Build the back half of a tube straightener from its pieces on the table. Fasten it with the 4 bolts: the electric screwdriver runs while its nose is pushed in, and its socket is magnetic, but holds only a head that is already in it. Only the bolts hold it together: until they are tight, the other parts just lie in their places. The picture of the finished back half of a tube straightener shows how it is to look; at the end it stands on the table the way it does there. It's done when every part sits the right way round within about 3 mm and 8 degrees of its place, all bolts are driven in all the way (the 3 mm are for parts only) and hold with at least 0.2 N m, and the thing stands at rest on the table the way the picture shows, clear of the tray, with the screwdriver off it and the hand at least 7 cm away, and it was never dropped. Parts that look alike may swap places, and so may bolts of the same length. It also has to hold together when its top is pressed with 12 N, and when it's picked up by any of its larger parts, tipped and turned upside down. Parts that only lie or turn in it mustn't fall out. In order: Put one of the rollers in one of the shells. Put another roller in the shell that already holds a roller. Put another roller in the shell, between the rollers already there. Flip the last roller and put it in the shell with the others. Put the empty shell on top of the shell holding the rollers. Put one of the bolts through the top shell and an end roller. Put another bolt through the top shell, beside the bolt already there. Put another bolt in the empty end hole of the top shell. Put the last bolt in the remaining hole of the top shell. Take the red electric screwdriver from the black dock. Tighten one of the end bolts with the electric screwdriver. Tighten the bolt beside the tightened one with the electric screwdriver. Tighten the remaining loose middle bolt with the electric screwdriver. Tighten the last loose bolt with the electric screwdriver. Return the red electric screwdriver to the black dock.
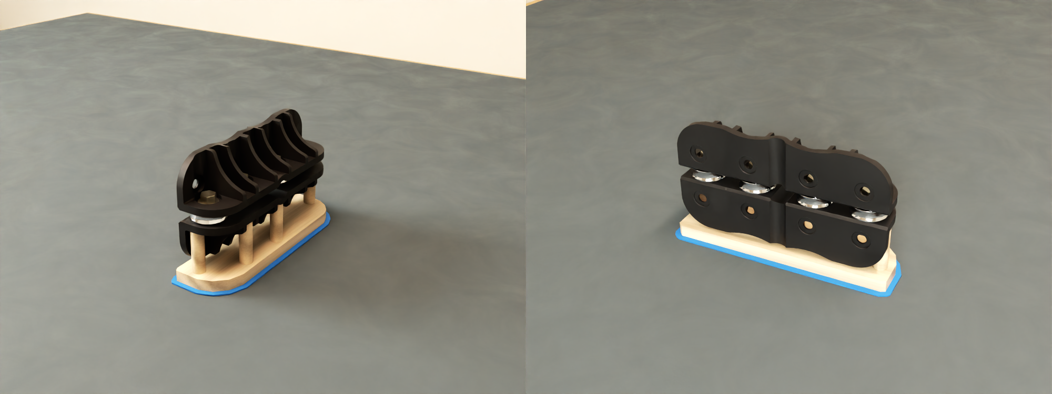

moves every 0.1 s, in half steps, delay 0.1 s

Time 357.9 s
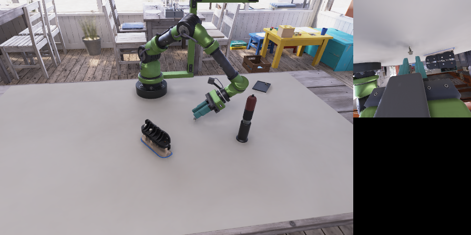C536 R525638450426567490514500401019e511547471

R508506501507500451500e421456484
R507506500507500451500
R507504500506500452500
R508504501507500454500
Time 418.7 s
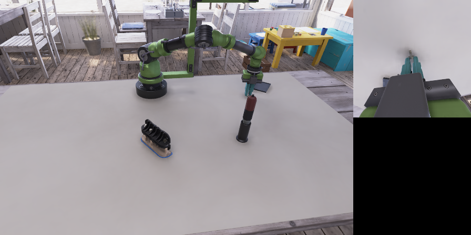C536 R601646507500600501401500513009e532562482

hold
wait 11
R500496500
R500486500
R496478498501498502500
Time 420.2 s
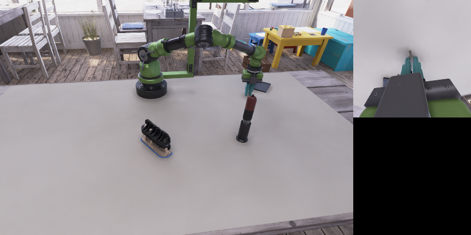C536 R601645507500600501401500513009e531562482

R489474491507488500500
R477478482516478501500
R464486469522468504500
R453494460528458505500
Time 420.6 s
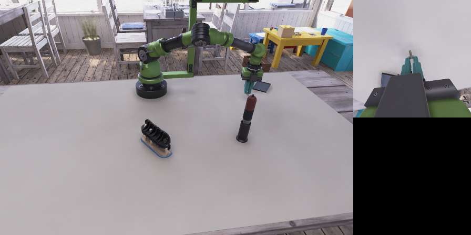C536 R597640505499600508400499502009e528560479

R444496454533450506500e456524433
R437496449536448509500
R435496445535448512500
R435496448532446514500
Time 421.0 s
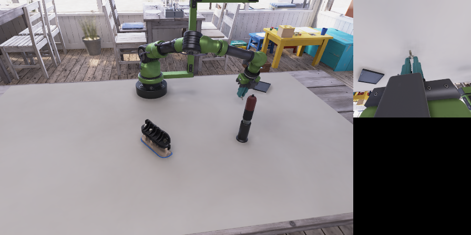C536 R583639493485594532408498462009e518565464

R434494451530448518500
R436494450527450521500
R437496451526450523500
R440498452523450526500
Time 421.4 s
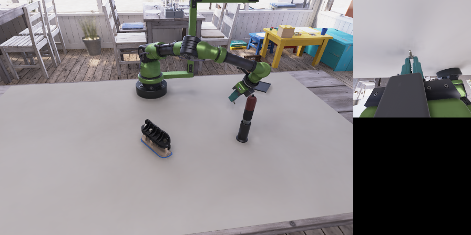C536 R571638483463584540425499434009e518567462

R441496451518450526500
R442494448516452526500
R445494448514454527500
R447494449512454528500
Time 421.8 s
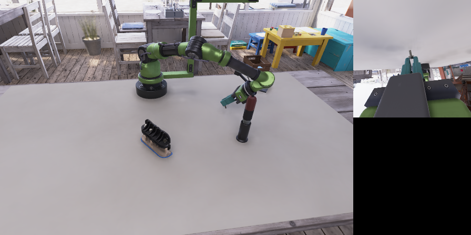C536 R558637473436569534453499412009e523569467

R446492447508454529500
R447492445506456530500
R448492446503456529500e532492549
R451492447503456529500
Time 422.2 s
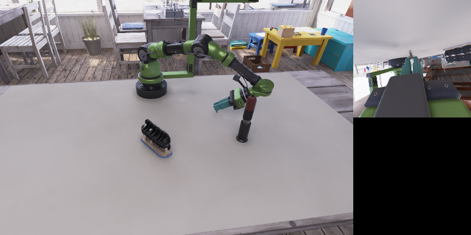C536 R547636461416552514483499401009e530570475

R455490449502458528500
R460494453500462524500
R469500458499468520500
R477508467499476516500
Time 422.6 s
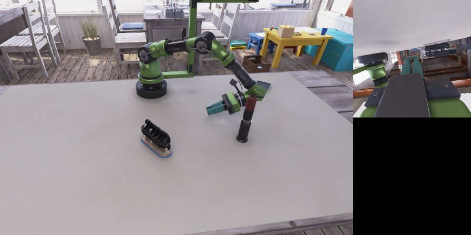C536 R537635450407533486515500401009e534568481

R486516480500486510500
R493518490499492506500
R498512497
R500504500
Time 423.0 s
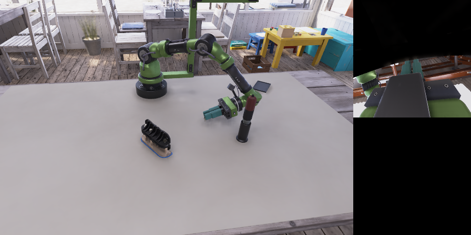C536 R535638447406528479522500402009e534570481

hold
hold
R500500500
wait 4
R500504500
R500506500
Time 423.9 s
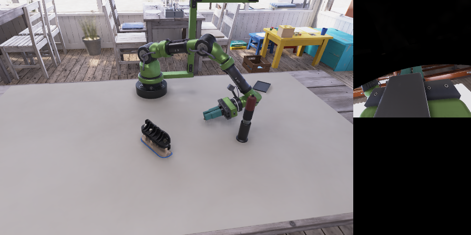C536 R535638447406528479522500402009e534570480

R500506500
R500504500
hold
R500502500
